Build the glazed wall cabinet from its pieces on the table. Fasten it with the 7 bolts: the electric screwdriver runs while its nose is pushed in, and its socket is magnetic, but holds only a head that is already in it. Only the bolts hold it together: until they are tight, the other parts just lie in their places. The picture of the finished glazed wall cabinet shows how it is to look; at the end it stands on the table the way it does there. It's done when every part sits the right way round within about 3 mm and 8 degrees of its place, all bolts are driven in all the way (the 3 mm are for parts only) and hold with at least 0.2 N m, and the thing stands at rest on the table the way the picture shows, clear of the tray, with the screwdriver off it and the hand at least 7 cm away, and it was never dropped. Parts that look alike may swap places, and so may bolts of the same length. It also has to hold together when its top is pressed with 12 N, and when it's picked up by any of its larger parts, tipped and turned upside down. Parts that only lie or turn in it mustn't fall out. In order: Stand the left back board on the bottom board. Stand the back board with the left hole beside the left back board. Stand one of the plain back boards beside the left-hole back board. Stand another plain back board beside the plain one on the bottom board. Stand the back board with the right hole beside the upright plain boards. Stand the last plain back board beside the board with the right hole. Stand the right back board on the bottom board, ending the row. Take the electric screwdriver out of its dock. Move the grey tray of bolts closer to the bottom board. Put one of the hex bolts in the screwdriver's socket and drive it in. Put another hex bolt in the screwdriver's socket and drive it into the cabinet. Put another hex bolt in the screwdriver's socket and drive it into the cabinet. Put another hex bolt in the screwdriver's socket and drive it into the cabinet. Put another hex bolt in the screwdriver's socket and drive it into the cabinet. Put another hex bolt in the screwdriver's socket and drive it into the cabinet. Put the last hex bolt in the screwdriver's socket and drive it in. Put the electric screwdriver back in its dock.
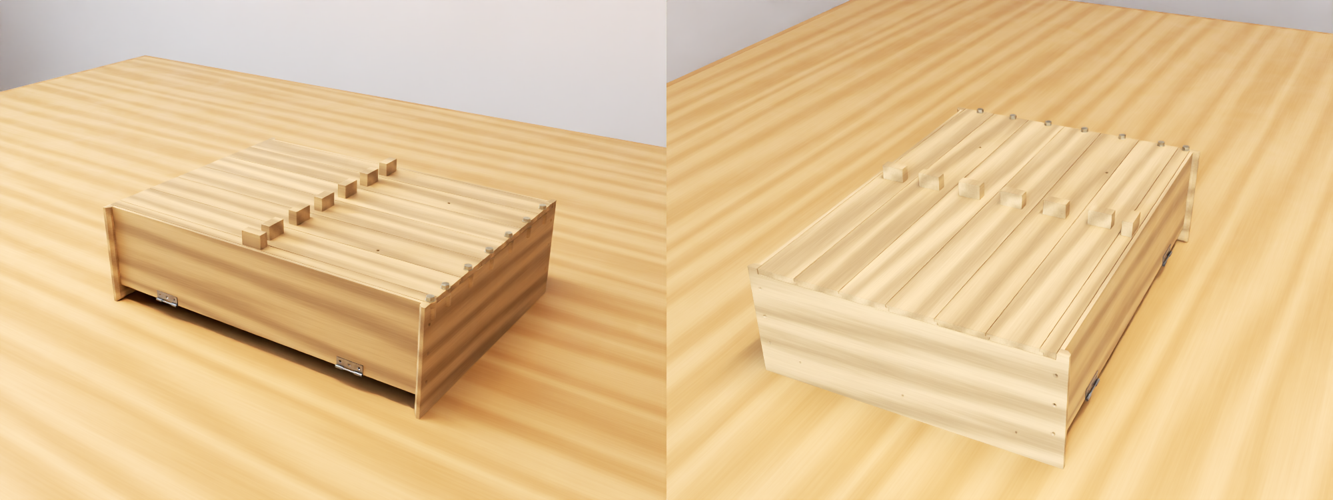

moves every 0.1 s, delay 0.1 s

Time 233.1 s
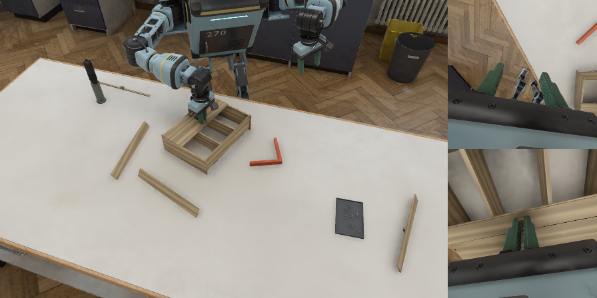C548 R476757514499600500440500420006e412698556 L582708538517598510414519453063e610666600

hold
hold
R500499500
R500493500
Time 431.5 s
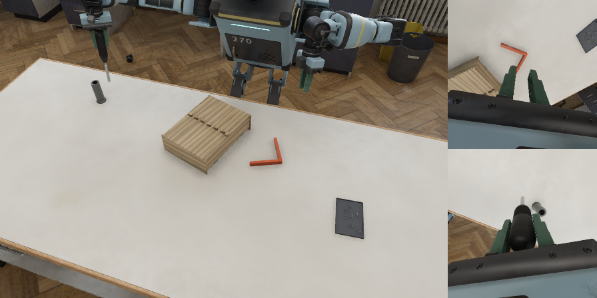C548 R376700569495599486407490465036e393681643 L572708505492597476531479407021e649671540

R548498485493506500500
R549498485493505500500
R549498484492505500500
R549496484492506500500
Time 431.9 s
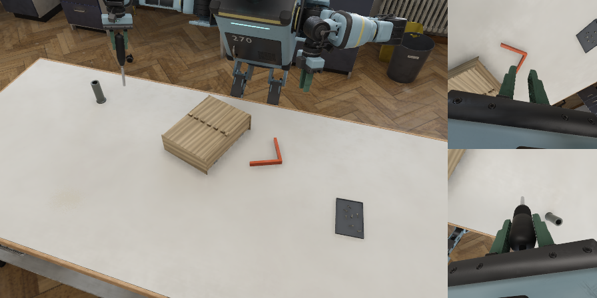C548 R396699562491597476405485474036e393680644 L572708505492597476531479407021e649671540

R549496486492506500500e502490488
R549496486492505500500
R549496486492505500500
R548497486492505500500
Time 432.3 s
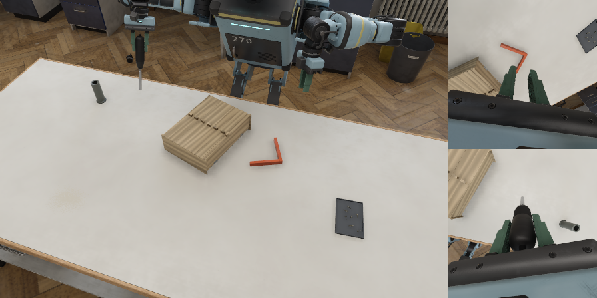C548 R418697556488593465403481485036e394677638 L572708505492597476531479407021e649671540

R547497486492505499500
R541497487493504499500e507485476
R531497490495503500500
R521497494496502500500
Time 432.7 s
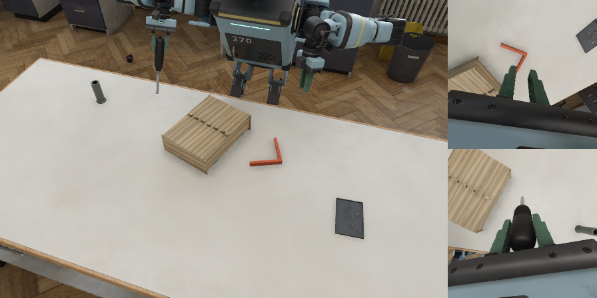C548 R437697550485589456402480494036e396671628 L572708505492597476531479407021e649671540

R514498496
R508499497499501500500
R503499499499501500500
hold
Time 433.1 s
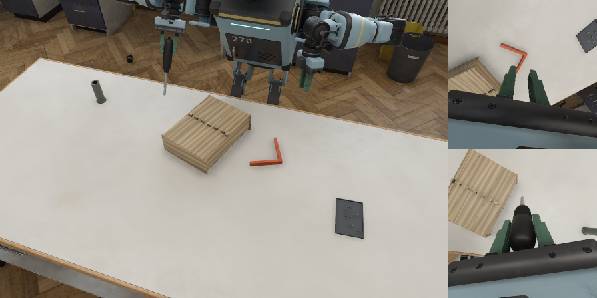C548 R444696547484587453402480497036e398669622 L572708505492597476531479407021e649671540

hold
hold
hold
B499501497
B497505490
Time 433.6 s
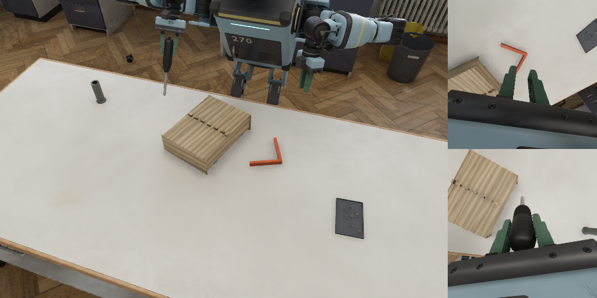C548 R444696547484587453402480498036e398669622 L572708505492597476531479407021e649671540

B494510479
B490516467
B487521456
B485525447
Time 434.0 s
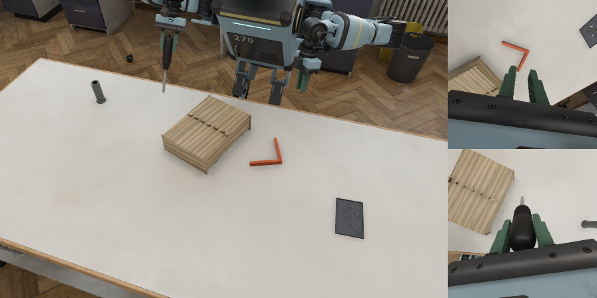C548 R443696554481587454402480503036e402669632 L569708505490597476525479405021e648671535

B483529440
B482533433
B481535428
B480537424
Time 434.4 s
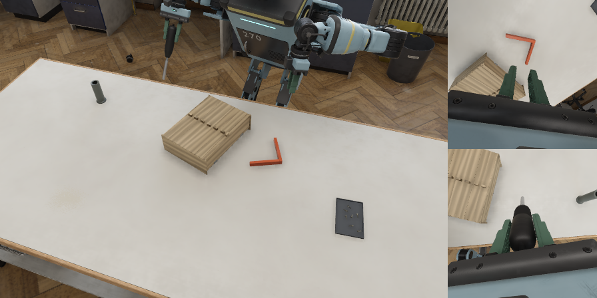C548 R445696575473587458404480521036e417669660 L559708504486597478508479402021e642671520

B479538423
B479537422
B479536424
B480535428
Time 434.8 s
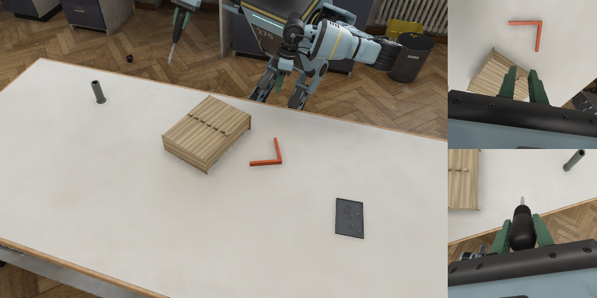C548 R452696602464587466412480543036e445669690 L546708506482597482485479403021e630671502

B482532434
B484529440
B486525448
R499500500 B488520457
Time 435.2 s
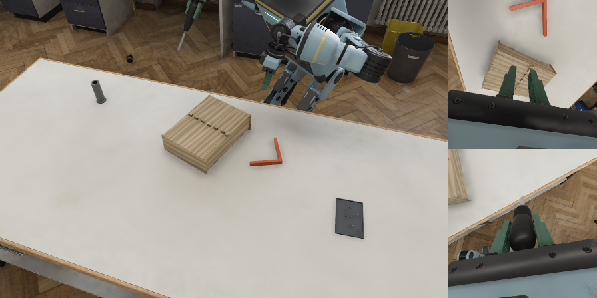C548 R463696623457587474423480560036e474669711 L536708510478597486465479409021e617671488

B491515467
B494510478
B497505490
hold
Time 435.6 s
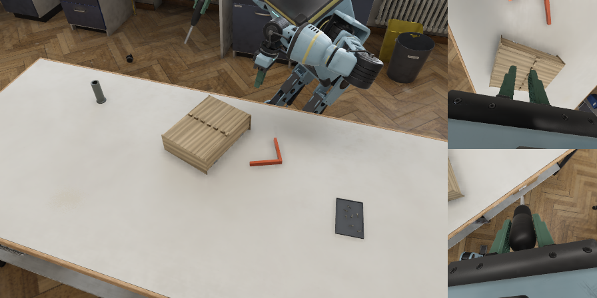C548 R470696633455587478429480568036e491669719 L530708513477597489456479413021e609671483

hold
hold
hold
hold
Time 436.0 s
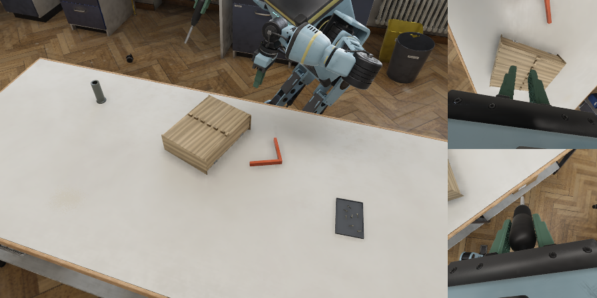C548 R470696634455587479429480568036e491669720 L530708513477597489455479413021e609671483

hold
hold
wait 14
L502501498500499500504
L507505492501496500500
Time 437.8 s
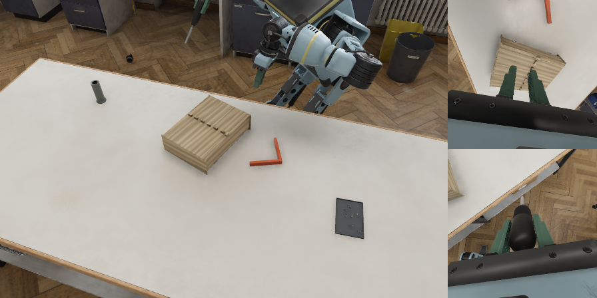C548 R470696633455587479430480568036e491669720 L530708513477597489455479413021e609671483

L514510484503491500511
L522515475504486500500
L528519468505483499507
L530520466505482499500
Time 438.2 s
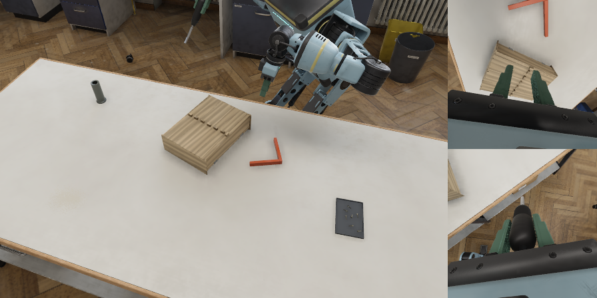C548 R470696633455587479429480568036e491669720 L537713505479597490470483406039e617676481

L530519465505481499507
L530518466505481499500
L530519466504481499507
L530520466504481499500
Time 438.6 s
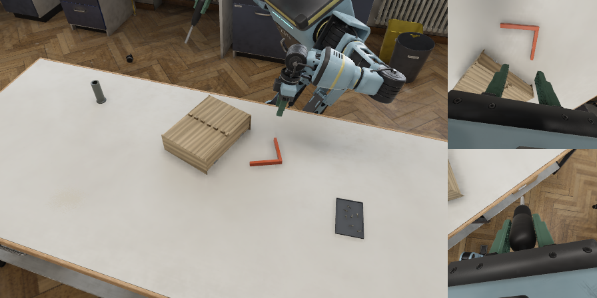C548 R470696633455587479429480568036e491669720 L551722489483598492498492400053e632686482

L530520466504481499507
L529519466504481499500
L528519464503481499507
L529518463503481498500
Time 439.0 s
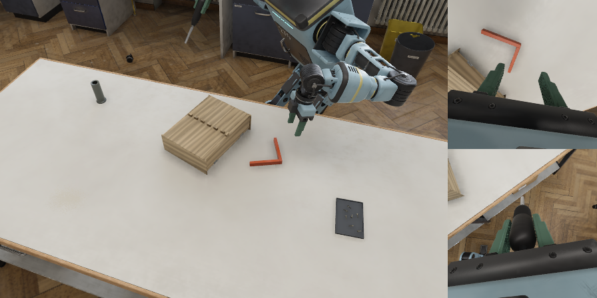C548 R470696633455587479430480568036e491669720 L564731474486599494527498404067e645692486

L531518464503481498508e516511508
L531519465503481499500
L530519465503481499507
L529519465503481498500
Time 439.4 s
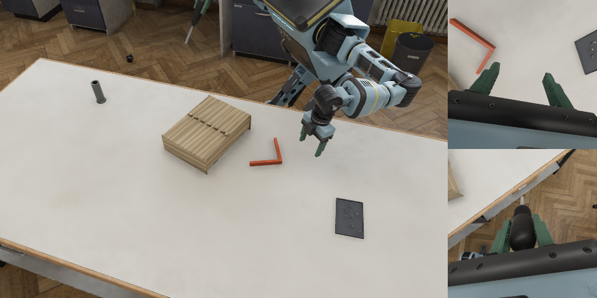C548 R470696633455587479429480568036e491670719 L577739459490599496553502415081e652697489

L529521464502481498507e504505503
Re500497501 L529520464502481498500
L530519465502481498507e500502500
Re501498501 L529519465502481498500
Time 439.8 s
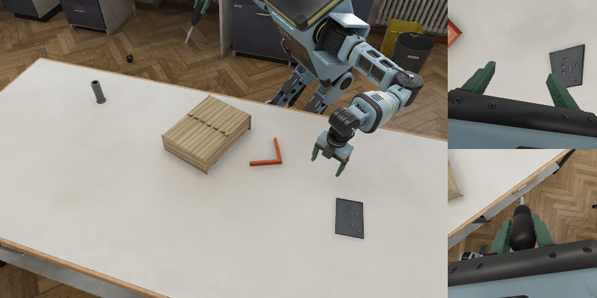C548 R470695633455586478430480568036e491669719 L590747443493600497575503434095e655697491

L530520466502481497507e493502496
L528517465501481498500
L529519468501482498504
L523514473500486498500
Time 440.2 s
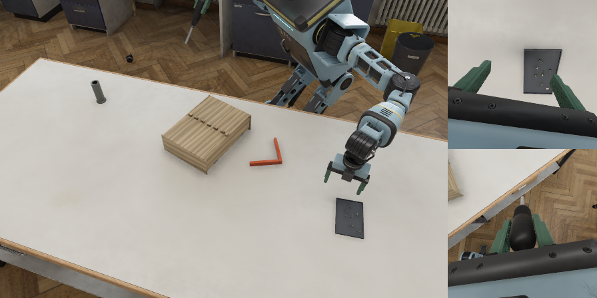C548 R470696633455587479429480568036e491670719 L603756428497600500591502459107e652697489

L518511479500489498500
L513509485500492499500
L509507489500494499500
L506504493500496499500
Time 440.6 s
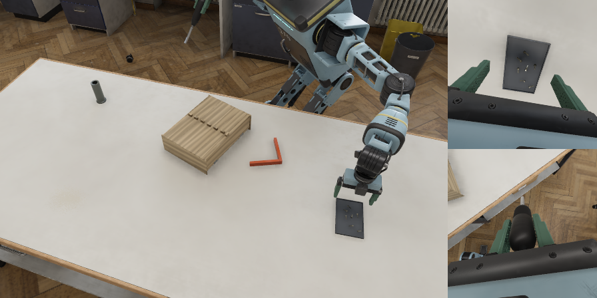C548 R470696633455587479430480568036e491669719 L610761419499600500597501474107e647696487

L504502496
L502501498499499500500
hold
L500500500500500500500
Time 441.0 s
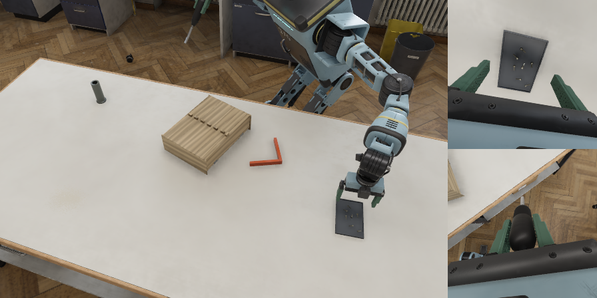C548 R470696633455587479430480568036e491669719 L612762418500600500597500477107e646696486

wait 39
L500501500
L499507497
L498513495
L498515494
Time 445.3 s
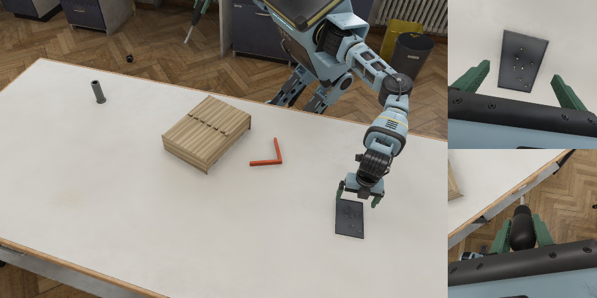C548 R470696634455587479430480568036e491669719 L612763417500600500597500477107e645696486

L498516493
L497520491
L497523491
L498520494
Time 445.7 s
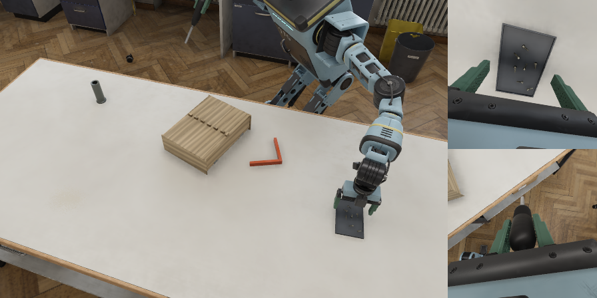C548 R470696633455587479430480568036e491669719 L610771414500600500597500477107e638697483

L500515498
L500510500
L500506500
L500504500
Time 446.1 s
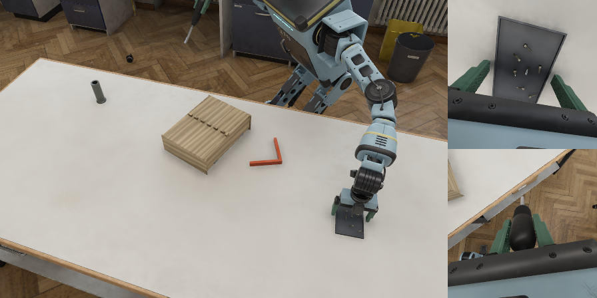C548 R470696633455587479430480568036e491669719 L610778413500600500597500477107e633699482

L500503500
hold
hold
hold
